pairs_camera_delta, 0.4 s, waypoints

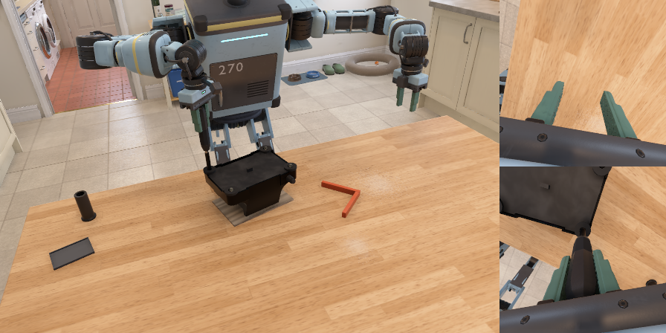R -141 -122 1159, 8 84 53, -49 50 -72, 29. L 557 -219 1395, 8 84 53, 46 44 -77, 51. Base. Camera 1550, -7 -84 -53

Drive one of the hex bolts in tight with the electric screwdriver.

R: position x=-1 y=+4 z=+2 rotation rx=+0.1 ry=+0.4 rz=+0.2 grip=-29 | L: position x=+0 y=+0 z=+0 rotation rx=-0.3 ry=+0.0 rz=-0.1 | base forward=+0 left=+0 turn_left=+0.0
